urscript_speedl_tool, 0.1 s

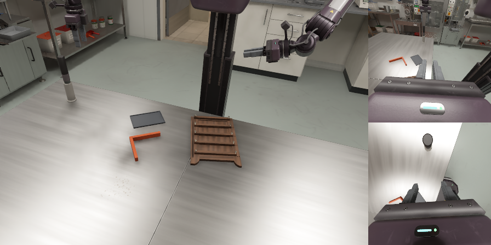R -432 417 1116, 1 100 1, 4 -1 100, 60. L 264 387 978, -92 29 27, 28 0 96, 16. Base. Camera 1490, 3 60 80, 100 -4 0

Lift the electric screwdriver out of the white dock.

speedl(in_tool([0.194, -0.003, 0.081, 0.03, -0.02, 0.87]), a=5) # right
rq_move(117) # right
speedl(in_tool([0.000, 0.000, 0.000, 0.00, 0.00, 0.00]), a=5) # left
rq_move(218) # left
set_base([0.000, 0.000, 0.00])
